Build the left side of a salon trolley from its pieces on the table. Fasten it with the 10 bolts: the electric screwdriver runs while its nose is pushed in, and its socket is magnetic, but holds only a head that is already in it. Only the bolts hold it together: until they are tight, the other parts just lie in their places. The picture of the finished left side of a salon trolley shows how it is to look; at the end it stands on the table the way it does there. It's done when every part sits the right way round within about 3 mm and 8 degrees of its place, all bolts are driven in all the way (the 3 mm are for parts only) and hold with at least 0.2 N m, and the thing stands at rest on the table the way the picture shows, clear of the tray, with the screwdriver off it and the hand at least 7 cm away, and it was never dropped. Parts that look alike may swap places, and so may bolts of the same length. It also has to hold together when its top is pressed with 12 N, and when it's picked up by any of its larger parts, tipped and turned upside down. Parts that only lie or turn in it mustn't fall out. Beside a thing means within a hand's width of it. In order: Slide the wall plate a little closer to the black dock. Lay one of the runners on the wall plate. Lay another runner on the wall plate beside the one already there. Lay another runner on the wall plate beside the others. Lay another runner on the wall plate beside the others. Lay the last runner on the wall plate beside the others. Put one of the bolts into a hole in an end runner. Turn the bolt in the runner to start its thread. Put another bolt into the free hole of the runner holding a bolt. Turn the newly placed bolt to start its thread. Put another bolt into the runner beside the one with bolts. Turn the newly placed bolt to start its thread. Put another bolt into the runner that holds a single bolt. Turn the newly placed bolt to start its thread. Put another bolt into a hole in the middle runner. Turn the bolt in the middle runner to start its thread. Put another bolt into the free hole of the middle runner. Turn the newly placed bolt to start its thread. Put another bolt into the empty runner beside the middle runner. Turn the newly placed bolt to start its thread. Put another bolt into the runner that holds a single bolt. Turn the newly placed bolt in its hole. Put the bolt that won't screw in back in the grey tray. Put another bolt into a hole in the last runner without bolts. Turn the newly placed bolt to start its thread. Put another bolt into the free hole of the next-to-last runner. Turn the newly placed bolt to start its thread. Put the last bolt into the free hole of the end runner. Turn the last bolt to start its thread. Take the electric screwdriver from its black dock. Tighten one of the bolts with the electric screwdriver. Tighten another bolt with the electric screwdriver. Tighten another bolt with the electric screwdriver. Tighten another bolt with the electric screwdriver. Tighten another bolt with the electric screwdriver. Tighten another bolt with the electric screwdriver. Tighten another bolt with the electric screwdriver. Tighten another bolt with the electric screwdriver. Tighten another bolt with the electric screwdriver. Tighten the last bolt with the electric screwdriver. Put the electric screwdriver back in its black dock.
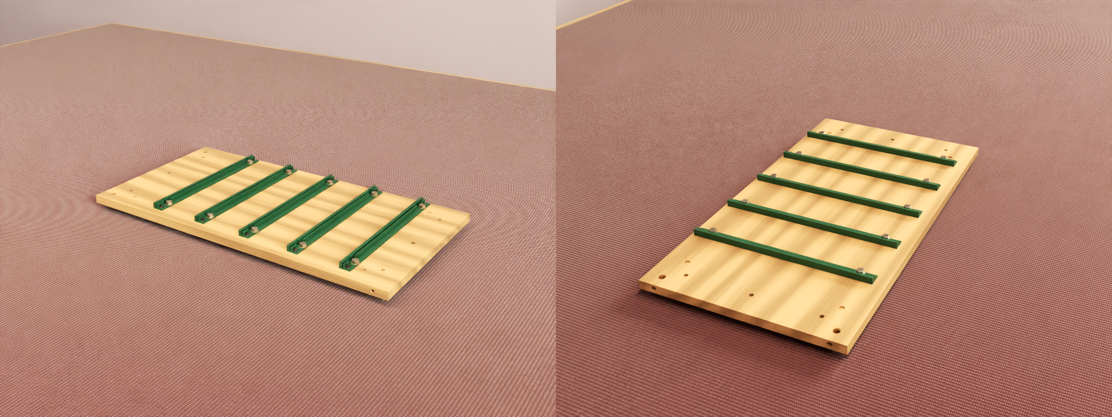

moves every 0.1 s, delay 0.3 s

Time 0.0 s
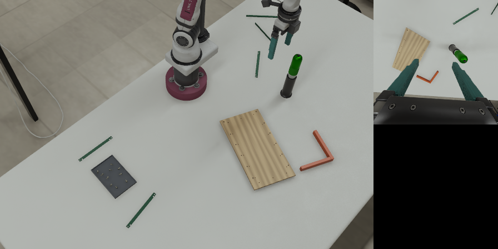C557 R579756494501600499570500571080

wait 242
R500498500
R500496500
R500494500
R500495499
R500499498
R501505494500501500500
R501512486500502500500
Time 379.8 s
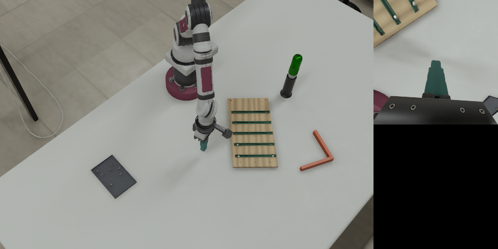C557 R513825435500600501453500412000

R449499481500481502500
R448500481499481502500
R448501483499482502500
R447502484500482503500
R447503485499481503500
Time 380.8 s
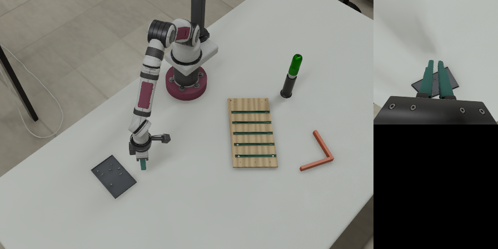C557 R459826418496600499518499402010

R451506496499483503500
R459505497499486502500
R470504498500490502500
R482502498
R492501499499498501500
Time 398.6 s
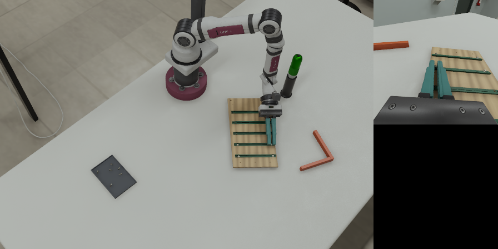C557 R581829445501538408400499498006

hold
hold
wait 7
R500501499500500500514
R500501499500500500507
hold
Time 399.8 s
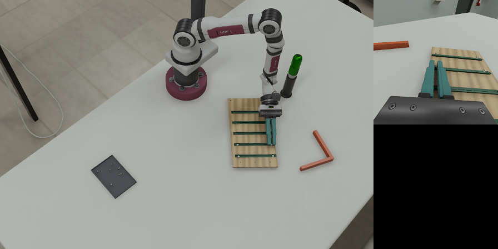C557 R581829445501538408400499498006

hold
R500499500
R500497500
R502491499502499500500
R504481497505498500500
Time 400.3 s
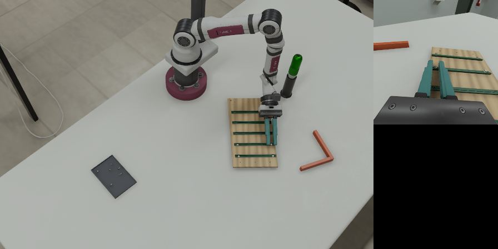C557 R581829445501538407400500498013

R508475493510497501500
R514475487516495501500
R519480482522493502500
R522488480526492503500
R520495484527491504487
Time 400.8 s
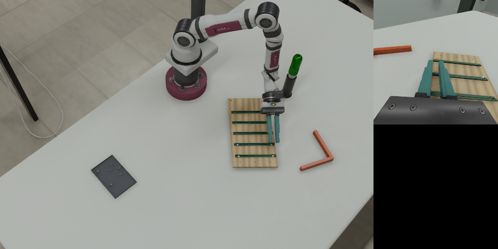C557 R584821443504548412400499495013

R513498493526491504500
R505500502525491504500
R493503512526490505500
R483506520527490507500
R478513523527490508500
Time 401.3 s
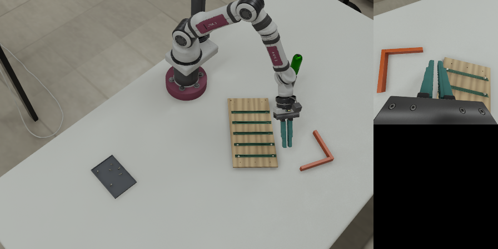C557 R593817435511582443402499480000

R478519523526491509500
R481521521523492508500
R485519518518494507500
R490512511511496504500
R494506505506498502500
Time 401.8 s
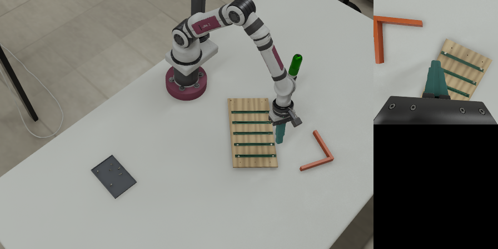C557 R584823444505599485407500464000

hold
R499501501
hold
hold
hold
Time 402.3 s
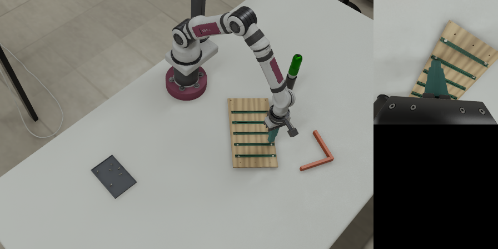C557 R581827448501600500409501459000

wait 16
R500502499
R501505497
R502506495
R502506495
R502505496
R501504498
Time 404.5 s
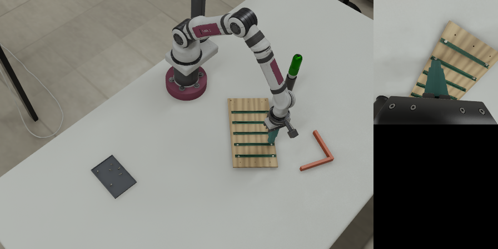C557 R581829447501600500409501459000

R501503499
R500502500
R500502500
R500502500500502500500
R500502500500511500500
